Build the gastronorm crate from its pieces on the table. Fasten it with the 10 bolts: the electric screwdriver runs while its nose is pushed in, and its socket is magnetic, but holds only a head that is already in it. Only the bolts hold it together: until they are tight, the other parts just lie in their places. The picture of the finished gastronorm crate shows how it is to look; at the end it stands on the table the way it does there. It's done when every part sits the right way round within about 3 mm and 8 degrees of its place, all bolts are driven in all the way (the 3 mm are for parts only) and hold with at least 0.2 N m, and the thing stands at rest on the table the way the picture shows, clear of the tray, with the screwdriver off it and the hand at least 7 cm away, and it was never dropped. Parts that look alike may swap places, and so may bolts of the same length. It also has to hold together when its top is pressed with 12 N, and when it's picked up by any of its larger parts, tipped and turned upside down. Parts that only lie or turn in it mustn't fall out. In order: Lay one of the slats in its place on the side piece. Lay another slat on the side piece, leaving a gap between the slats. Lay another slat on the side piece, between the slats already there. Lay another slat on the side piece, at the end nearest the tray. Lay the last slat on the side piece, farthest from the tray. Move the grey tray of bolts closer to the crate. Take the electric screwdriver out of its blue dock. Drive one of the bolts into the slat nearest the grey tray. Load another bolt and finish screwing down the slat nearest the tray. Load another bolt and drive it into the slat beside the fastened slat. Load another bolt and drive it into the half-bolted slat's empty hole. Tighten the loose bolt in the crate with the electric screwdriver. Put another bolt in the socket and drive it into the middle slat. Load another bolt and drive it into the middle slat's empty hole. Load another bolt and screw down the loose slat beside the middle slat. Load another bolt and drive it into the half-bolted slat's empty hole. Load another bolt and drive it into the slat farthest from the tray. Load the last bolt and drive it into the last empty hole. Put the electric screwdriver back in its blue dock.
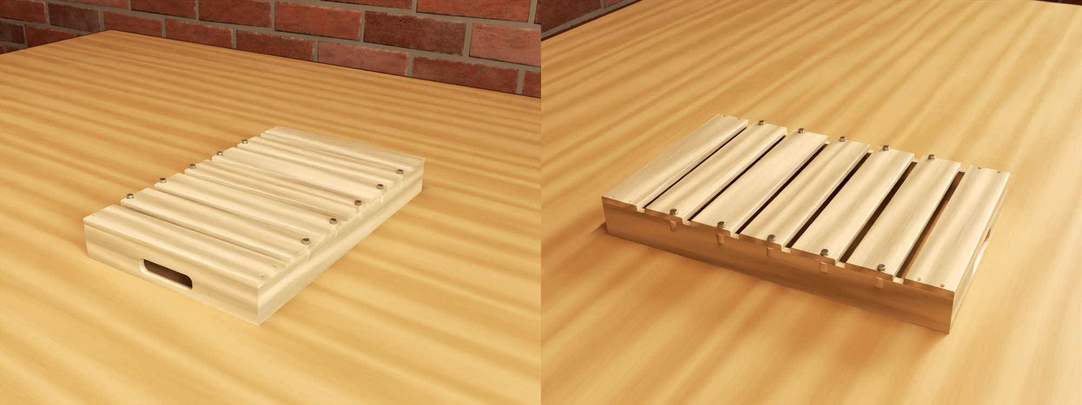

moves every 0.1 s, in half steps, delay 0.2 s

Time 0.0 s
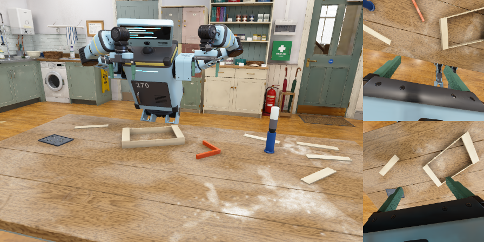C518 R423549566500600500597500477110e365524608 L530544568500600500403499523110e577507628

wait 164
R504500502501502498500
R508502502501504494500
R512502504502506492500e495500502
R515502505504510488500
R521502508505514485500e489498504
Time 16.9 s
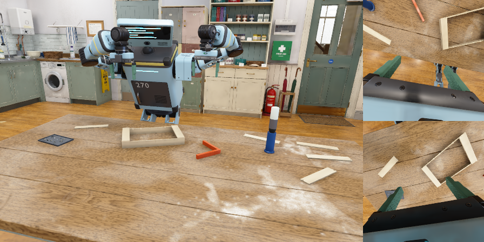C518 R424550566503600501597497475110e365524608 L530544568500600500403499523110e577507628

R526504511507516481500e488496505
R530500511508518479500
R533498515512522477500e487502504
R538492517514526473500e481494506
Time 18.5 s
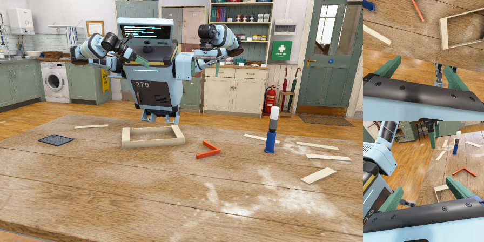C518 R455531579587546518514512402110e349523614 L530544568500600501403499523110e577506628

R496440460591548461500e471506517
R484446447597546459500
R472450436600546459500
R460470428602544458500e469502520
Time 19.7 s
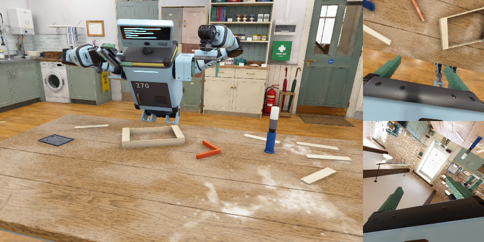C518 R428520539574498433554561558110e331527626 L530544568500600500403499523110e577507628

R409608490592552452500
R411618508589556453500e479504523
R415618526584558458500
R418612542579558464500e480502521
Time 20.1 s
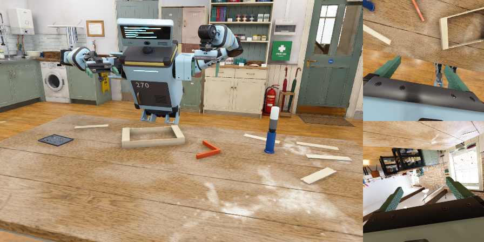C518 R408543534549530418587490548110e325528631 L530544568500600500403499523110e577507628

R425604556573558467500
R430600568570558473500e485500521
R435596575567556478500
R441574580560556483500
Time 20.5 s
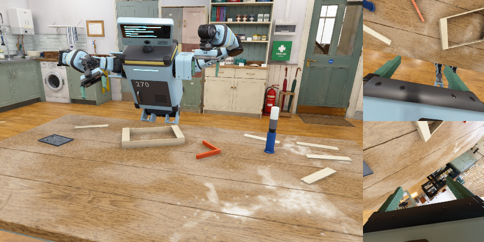C518 R390568544527565429588453490110e320529637 L530544568500600500403499523110e577506628

R448558581554552487500
R449554582549548491500e488498519
R456544578546544494500
R463534573539540498500
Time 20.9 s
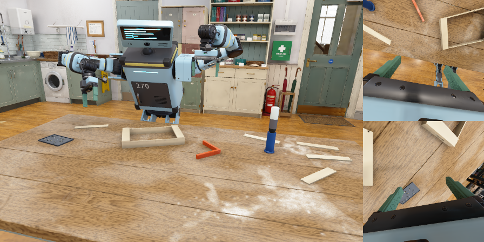C518 R378584562513589456566459437110e317531641 L530544568500600500403499523110e576508628

R467526569536536500500
R471520562531532500500
R476514555528528503500
R480510548523524503500
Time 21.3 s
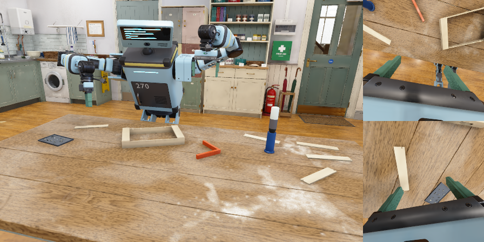C518 R369591578505598481543480412110e315531645 L530544568500600500403499523110e576508628

R485506539519518503500
R487504529514514503500
R492502521510510503500
R495502515508506502500
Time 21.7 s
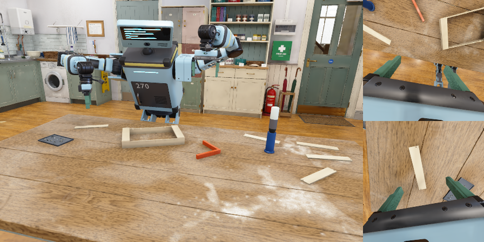C518 R365593589501600496527496404110e313531647 L530544568500600500403499523110e576508628

hold
hold
hold
hold
hold
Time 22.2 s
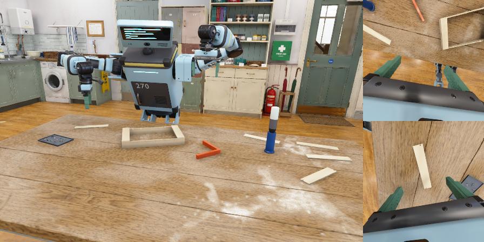C518 R364594591500600501524501403110e313531648 L530544568500600500403499523110e576508628

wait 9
R500500500500500500460
R500514500500500500460
R500534500500500500460
R502558501500500500466
R503576499
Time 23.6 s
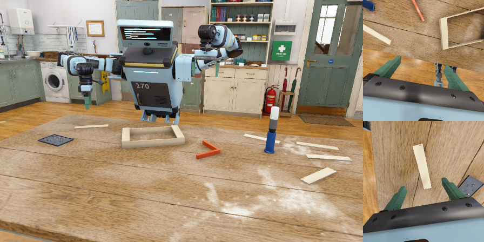C518 R364596591500600501524501403083e313532648 L530544568500600500403499523110e576508628

R503586499
R503584499e505530487
R500572500
R500554500
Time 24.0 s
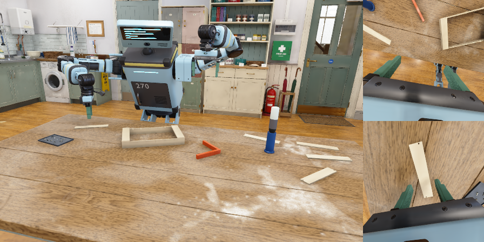C518 R365612591500600501524501403056e313539645 L530544568500600500403499523110e576508628

R500538500
R501524498
R500518500
R502518501
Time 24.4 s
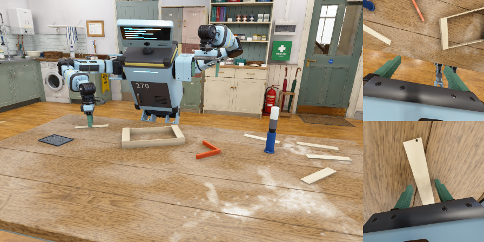C518 R365623591500600501524501403056e314544643 L530544568500600500403500523110e576508628

R500514500
hold
hold
hold
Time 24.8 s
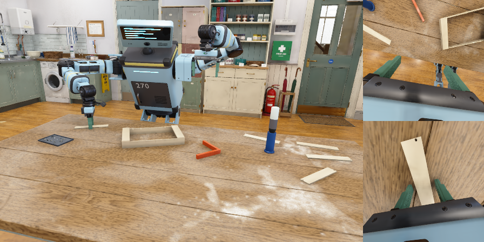C518 R365626591500600501524501403056e315545643 L530544568500600500403499523110e576508628

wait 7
R498500499
hold
R498500499500500500460
R500500500500500500460
R500500500500500500460
R500500500500500500461
hold
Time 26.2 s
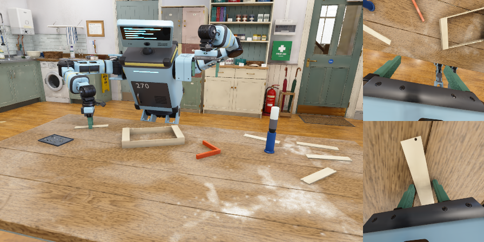C518 R365626591500600500524500403039e314545643 L530544568500600500403499523110e576508628

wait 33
L502500501
L504502500
L508506502499498502500
L512508504501498503500
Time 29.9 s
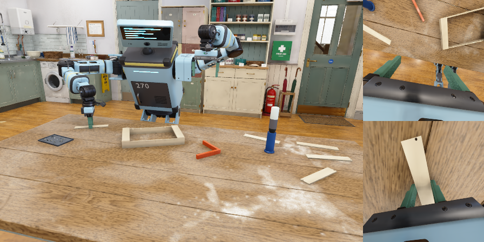C518 R365626591500600500524500403036e314545643 L531544568500600500403499523110e577508628

L516510504501498503500e510512512
L521514504500498504500e512512517
L521516506500498504500
L521520506500498504500e517524515
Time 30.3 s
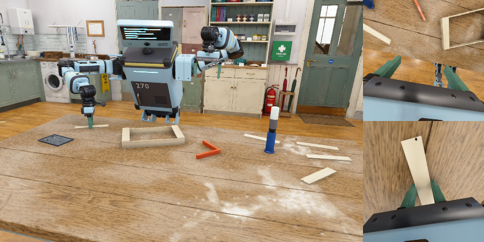C518 R365626591500600500524500403036e314546643 L533546569497600501402497522110e578510629

R500500500 L523526507502500505500e517528515
Re501492498 L521530508501500507500e519532516
L519534507502500510500e520538514
L515536505502502510500e517540511
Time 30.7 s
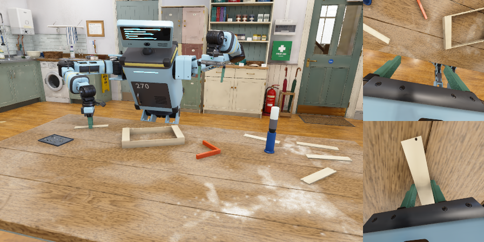C518 R365626591500600500524500403036e314546643 L538551571493600501403493521110e582515633

L511540505502502510500e516546508
L502542505502502510500e515548505
L496544504503502513500e511552501
L488546501504502513500
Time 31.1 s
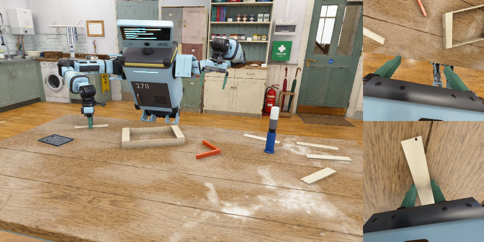C518 R365626591500600500524500403036e314545643 L541559572485599502404485522110e586525635

L480544499504502513500
L471542494504502513500e501554485
Re501496498 L462542492504500513500e498556477
L455538491506498514500e495554470
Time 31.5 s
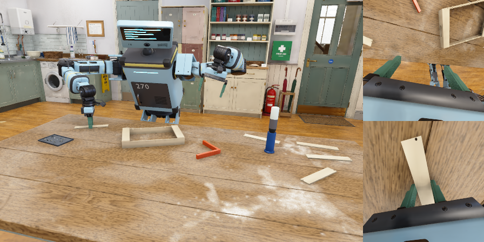C518 R365626591500600500524500403036e314545643 L538569572475597505406475523110e588536634

Re503494499 L447530484504498513500e489546465
L437532484505498512500e482546455
L431526485507498508500e478542451
L429516486508500506500e473530448
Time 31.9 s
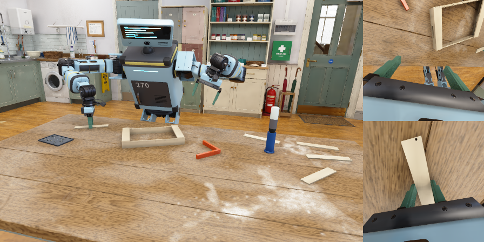C518 R365626591500600500524500403036e315544642 L528577569466594509409465521110e586547628

L429514486506500505500e471520447
L426510487505502503500e469512446
L424504491504504500500e464506443
L426500492502504496500e463496445
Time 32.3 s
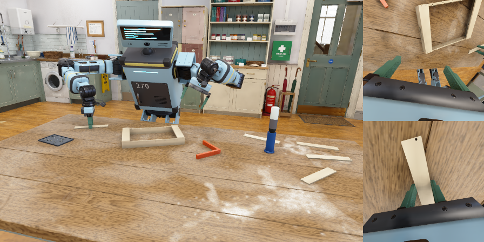C518 R365626591500600500524500403036e314545643 L512581566462591514410460519110e581555617

L428502495501504494500e462490447
L434496498500504491500e459484448
L438494498498504490500e459476452
L442494500498504490500e459472457
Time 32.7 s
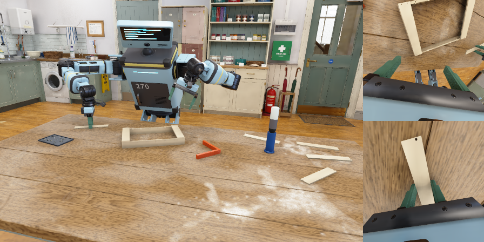C518 R365626591500600500524500403036e314545643 L496581565466593516410463521110e572555604

L446494500496502489500e459466461
L453494499494502486500e462462465
L462494501494502486500e462462469
L466492501494500486500e464462473
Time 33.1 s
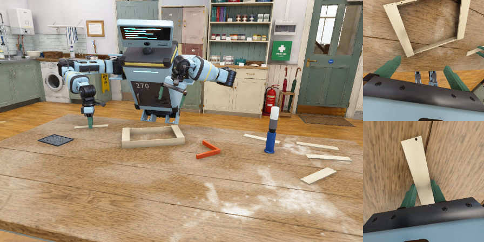C518 R365626591500600500524500403036e315545643 L484579565475596515407471524110e563548595

Re501500498 L471490499492500485500e466458478
L479494498492500485500e469462482
R500500500 L481490497490498488500e472458488
Re500502500 L486498497493498487500e476466490
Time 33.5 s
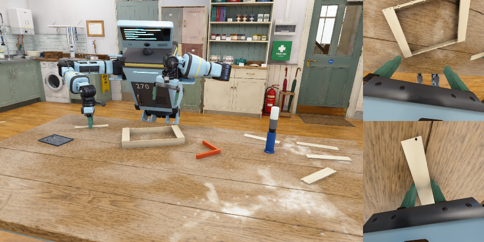C518 R365626591500600500524500403036e314545643 L477578565486599510405484526110e555540589

L488496496494498490500
L492496498494498490500e482476495
Re500500500 L493490496493498492500
L496494498495498493500
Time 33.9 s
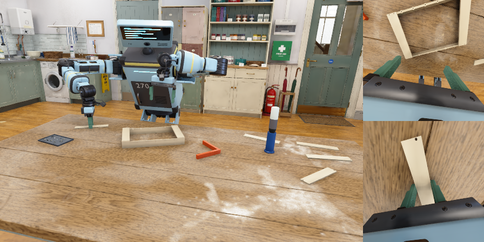C518 R365626591500600500524500403036e315545643 L474577564495600504403494525110e550533586

L497496496
L498502499499500497500
hold
hold
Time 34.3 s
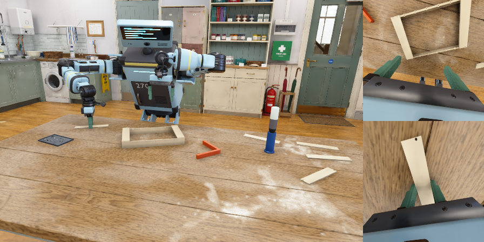C518 R365626591500600500524500403036e314545643 L473576564499600501403499524110e547528585

hold
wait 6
R500494500 L497500501501500503460e503494504
R500474500 L487496504502500514460
R504450500 L472490506506500528460
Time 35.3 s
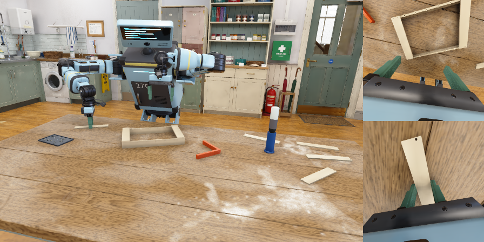C518 R365626591500600500524500403036e314545643 L473576564500600501403499524110e547528585

R514428494500496500500e504462497 L459484510510500541467
R526422489501488498500 L449480512514500552500
R540424482500474496500 L444474514515500559500
R551430479496464489500 L439470514515498564500e536538518
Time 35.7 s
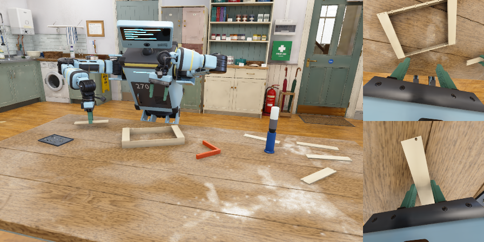C518 R366616590500600500525500403036e314541643 L467574565481598505405480523060e550530587

R560434474494462481500 L438470516515500564500
R566436471490462475500 L440468517515500564500
R571436471485462468500e506492492 L441466515515500564500
R573436472481462461500 L444464514514500565500
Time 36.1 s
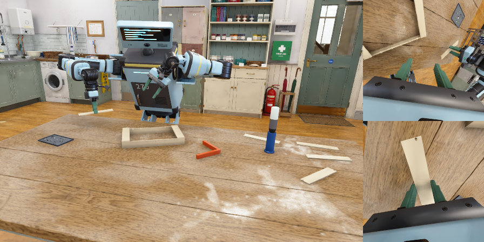C518 R377600586508600498547495412036e317535640 L454568568440578515424438518056e557539590

R573434472476464454500 L445464515516500566500
R573436472473464448500 L448468514516500562500
R574430468465466440500 L453466512514500556500
R576426469459470434500 L461472510511500548500
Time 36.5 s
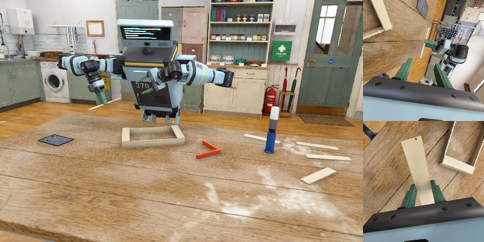C518 R393586580537593492565468431036e318536639 L442560571411540522461408509056e560551592

R574422468454474427500e493566510 L472480506509498536500e478578504
R571420471449478423500 L484488505506498523500
R563424474449484425500 L492494503503500513500
R552432477455492430500 L497498501
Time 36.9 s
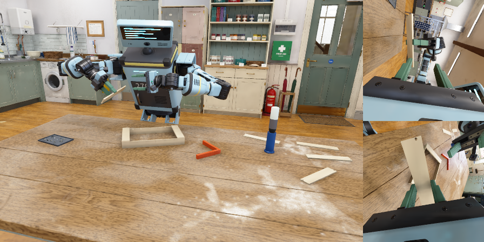C518 R410570573578560482551423462036e316547640 L434554573403505523495400501056e556567592

R536450482467496445500
R522468488478500464500
R512486495488500480500
R504496500
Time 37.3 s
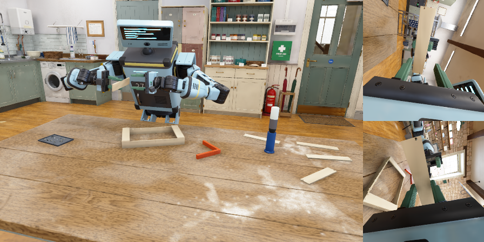C518 R421556568597510478508401494036e321569639 L433553574403500523500400500056e555571593

hold
hold
hold
hold
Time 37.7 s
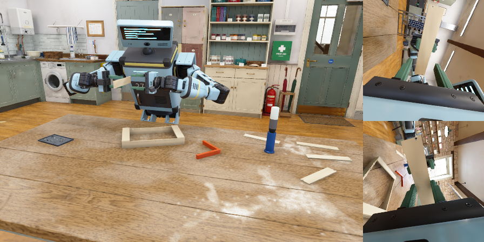C518 R423553567598500478500400500036e323574639 L433553574403500523500400500056e555571593

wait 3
L495500502
L484500505
L474500507
L470500507
L470500507
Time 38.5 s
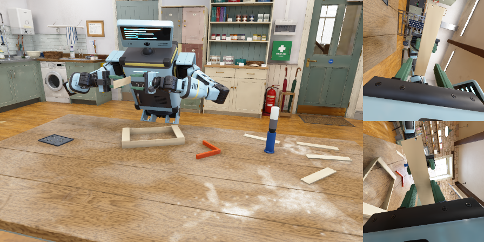C518 R423554567598500478500400500036e323574639 L431553574403500523500400500056e553571592

L472500506
L477500506
hold
hold
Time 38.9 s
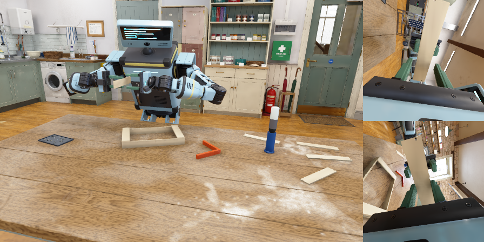C518 R423554567598500478500400500036e323574639 L425553576403500523500400500056e549571589

hold
hold
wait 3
L500500500500500500460
L500500500500500500460
